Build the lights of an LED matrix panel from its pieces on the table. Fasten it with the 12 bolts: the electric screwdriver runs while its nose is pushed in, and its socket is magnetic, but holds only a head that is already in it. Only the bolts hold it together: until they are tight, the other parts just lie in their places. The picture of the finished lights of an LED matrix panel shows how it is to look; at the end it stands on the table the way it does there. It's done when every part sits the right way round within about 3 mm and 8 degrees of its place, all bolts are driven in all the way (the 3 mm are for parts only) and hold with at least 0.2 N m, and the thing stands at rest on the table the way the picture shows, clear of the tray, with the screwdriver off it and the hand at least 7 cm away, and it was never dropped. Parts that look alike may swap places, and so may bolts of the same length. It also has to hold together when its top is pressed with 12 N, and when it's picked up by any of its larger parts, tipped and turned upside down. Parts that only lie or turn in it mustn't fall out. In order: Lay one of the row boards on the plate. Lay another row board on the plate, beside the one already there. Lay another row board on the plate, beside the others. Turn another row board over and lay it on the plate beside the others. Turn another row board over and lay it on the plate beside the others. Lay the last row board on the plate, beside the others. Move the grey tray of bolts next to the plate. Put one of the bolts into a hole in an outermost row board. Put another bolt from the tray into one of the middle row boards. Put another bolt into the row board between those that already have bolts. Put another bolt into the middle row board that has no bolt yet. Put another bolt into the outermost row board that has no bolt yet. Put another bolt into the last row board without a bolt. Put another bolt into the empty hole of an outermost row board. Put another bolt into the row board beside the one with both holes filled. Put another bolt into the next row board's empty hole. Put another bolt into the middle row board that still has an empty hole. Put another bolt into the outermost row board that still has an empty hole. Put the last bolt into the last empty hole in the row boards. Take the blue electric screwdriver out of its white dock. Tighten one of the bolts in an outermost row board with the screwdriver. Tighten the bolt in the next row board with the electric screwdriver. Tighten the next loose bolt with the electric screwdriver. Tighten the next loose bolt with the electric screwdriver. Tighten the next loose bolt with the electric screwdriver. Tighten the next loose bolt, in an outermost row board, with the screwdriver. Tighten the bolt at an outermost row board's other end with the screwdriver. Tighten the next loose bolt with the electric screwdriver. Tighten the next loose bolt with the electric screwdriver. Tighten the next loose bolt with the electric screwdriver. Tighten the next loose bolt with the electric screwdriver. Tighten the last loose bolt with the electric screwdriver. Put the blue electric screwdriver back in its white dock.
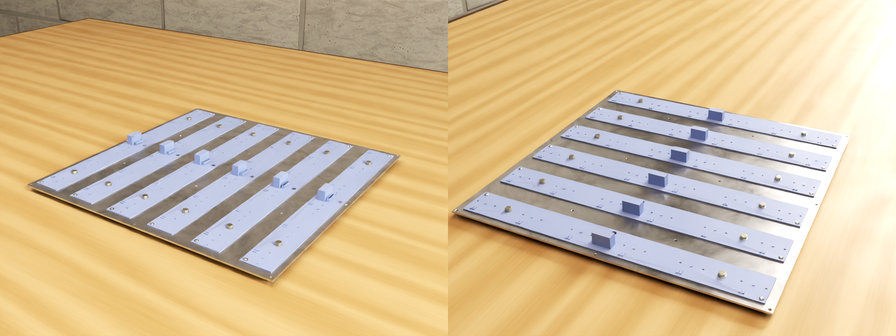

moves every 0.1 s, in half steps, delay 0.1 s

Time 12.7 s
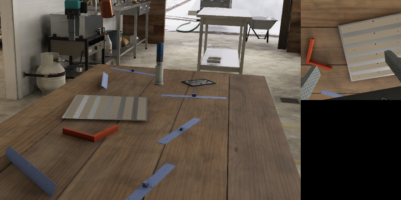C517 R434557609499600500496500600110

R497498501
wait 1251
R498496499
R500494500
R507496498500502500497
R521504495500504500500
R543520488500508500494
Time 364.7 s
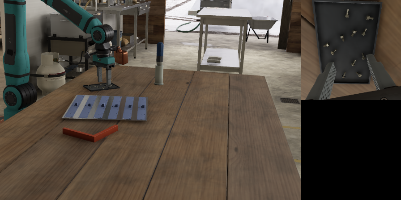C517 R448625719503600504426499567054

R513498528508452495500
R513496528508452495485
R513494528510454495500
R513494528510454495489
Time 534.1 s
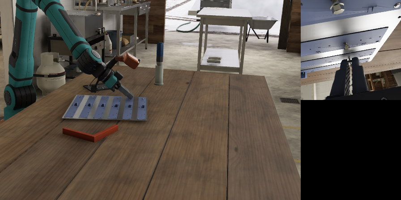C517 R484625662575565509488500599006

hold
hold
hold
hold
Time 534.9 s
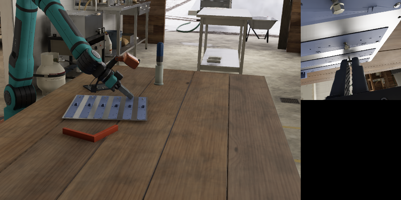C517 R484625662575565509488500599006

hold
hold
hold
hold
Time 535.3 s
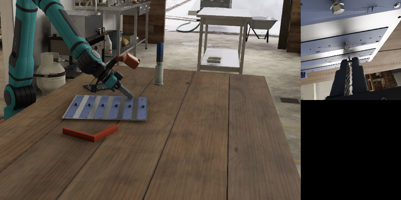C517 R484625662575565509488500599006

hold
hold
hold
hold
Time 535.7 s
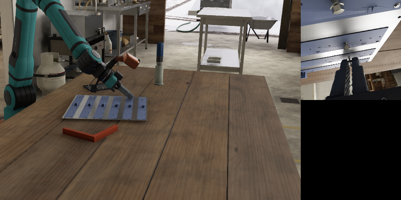C517 R484625662575565509488500599006

hold
hold
hold
hold
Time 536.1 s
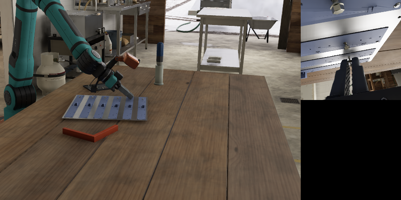C517 R484625662575565509488500599006

hold
hold
hold
hold
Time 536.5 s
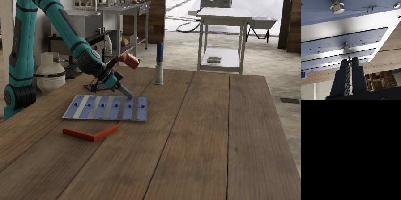C517 R484625662575565509488500599006

hold
hold
hold
hold
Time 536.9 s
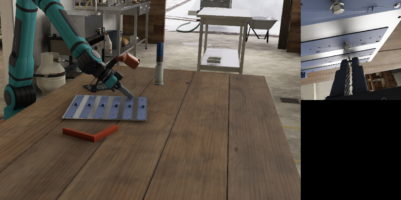C517 R484625662575565509488500599006

hold
hold
hold
hold
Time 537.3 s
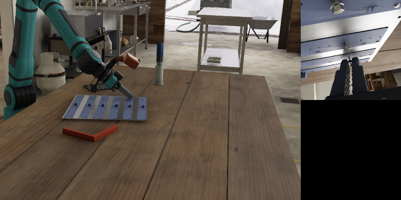C517 R484625662575565509488500599006

hold
hold
hold
hold
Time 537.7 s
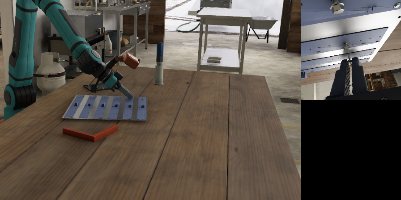C517 R484625662575565509488500599006

hold
hold
hold
hold
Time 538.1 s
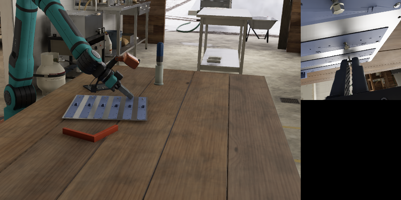C517 R484625662575565509488500599006

hold
hold
hold
hold
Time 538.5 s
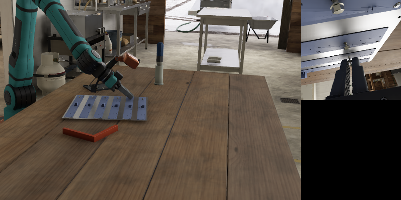C517 R484625662575565509488500599006

hold
hold
hold
hold
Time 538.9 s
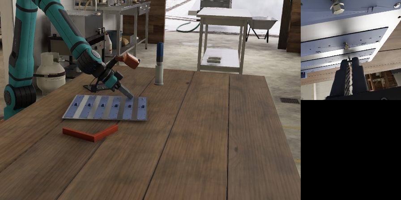C517 R484625662575565509488500599006

hold
hold
hold
hold
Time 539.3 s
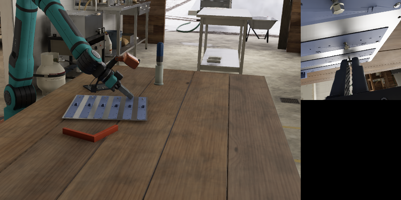C517 R484625662575565509488500599006

hold
hold
hold
hold
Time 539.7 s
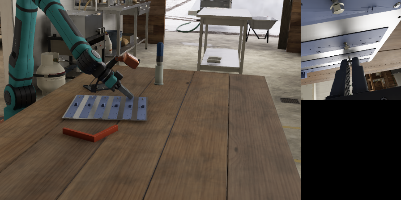C517 R484625662575565509488500599006

hold
hold
hold
hold
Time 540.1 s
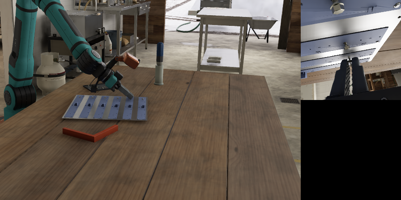C517 R484625662575565509488500599006

hold
hold
hold
hold
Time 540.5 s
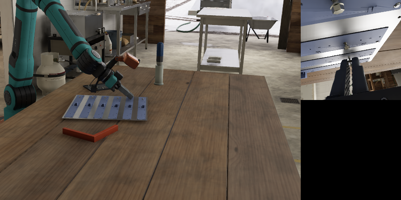C517 R484625662575565509488500599006

hold
hold
hold
hold
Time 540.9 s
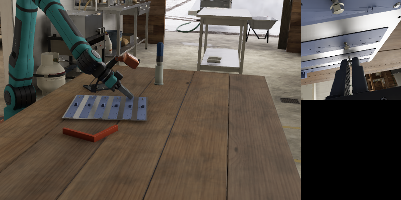C517 R484625662575565509488500599006

hold
hold
hold
hold
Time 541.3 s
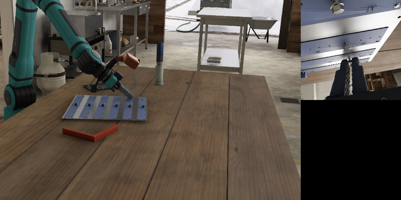C517 R484625662575565509488500599006

hold
hold
hold
R499500504500500500509
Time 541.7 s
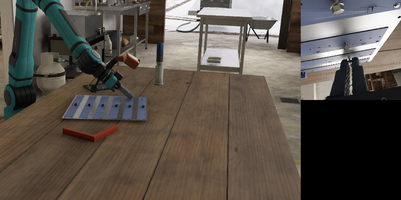C517 R484625662575565509488500599006

hold
R499498504500500500514
R499496504500500500504
R497492503
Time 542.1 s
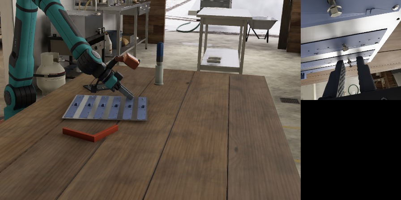C517 R484626663575565509488500599021

R496474500
R496456499
R492448504499504502500
R488456510500508506500
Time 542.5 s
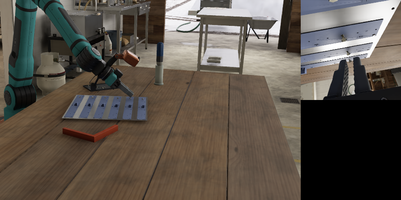C517 R484622663575565509488500599011

R476472525500516511500
R463486535500526517500
R454496545501534522500
R445498550499538525500
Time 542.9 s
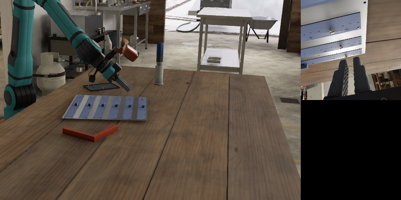C517 R481618665572569504496499600011

R441500550501540526500
R437504554503540527500
R438504552505540527500
R438504552507540528500
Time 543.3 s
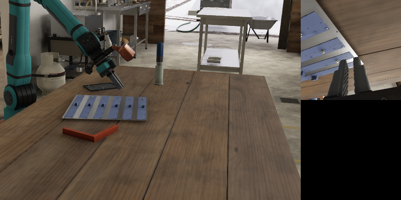C517 R472618673561579490517499598011

R438502552507540528500
R435502555509542527500
R436500557512542526500
R438500558512542526500
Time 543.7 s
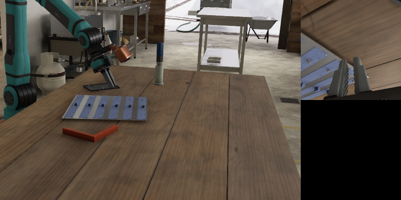C517 R461620683543588481541499591011

R438502558514542525500
R439502556516540525500
R438502558517540523500
R439502561519540522500
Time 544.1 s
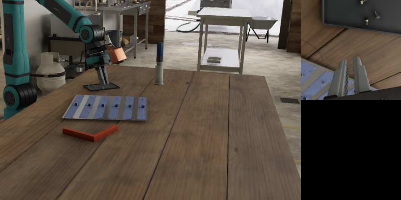C517 R451620692526595481561500579011

R438500562520542520500
R438500564521542518500
R440498563523540519500
R442498564523540517500
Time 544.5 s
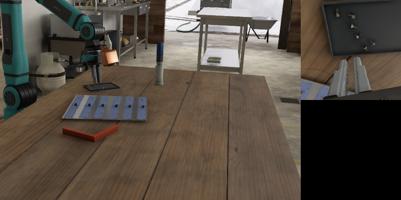C517 R441621702511598487578500563011

R448502560524536515500
R454508555521534512500
R465518542516524508500
R477526528511516506500
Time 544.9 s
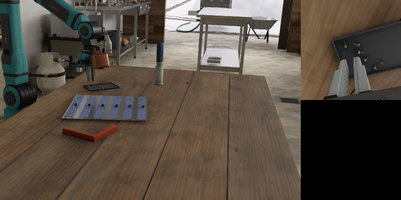C517 R433621711501600497589500546011

R486526514
R492522505504504501500
hold
R497504501
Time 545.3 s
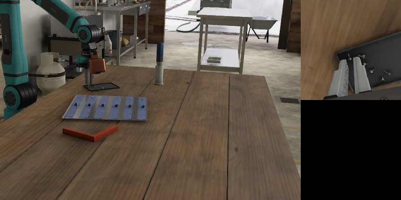C517 R430626713499600501591500541011

hold
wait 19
R498498499499500504500
R498500499497500507500
R499502497495500513500
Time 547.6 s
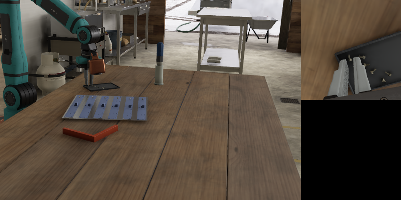C517 R430626713499600501591500541011

R499502497492500516500
R496504499
R496504500495500509500
R496506500
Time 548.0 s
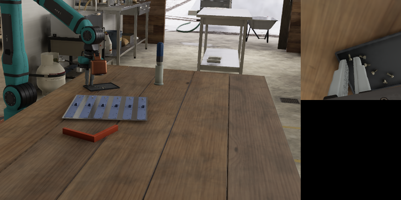C517 R430627713492600498591509541011

R498508499499500502500
R498508499
R498506499
hold
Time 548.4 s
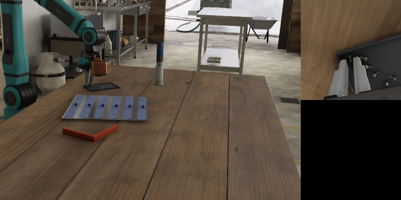C517 R430628713490599497591511540011

R499500502500500500490
hold
hold
hold
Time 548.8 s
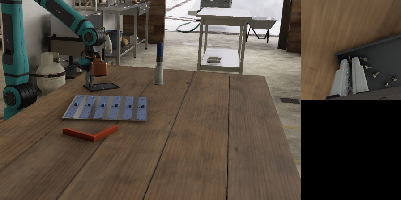C517 R430628713490599497591510540006

hold
R498500499
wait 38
R497496501
R498484499
R498464499
R497438497
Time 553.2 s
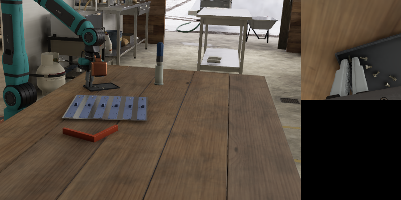C517 R430628713490599497591511540006

R497432486498502499500
R497444469493506495500
R498468442488510493500
R501486411480514490500
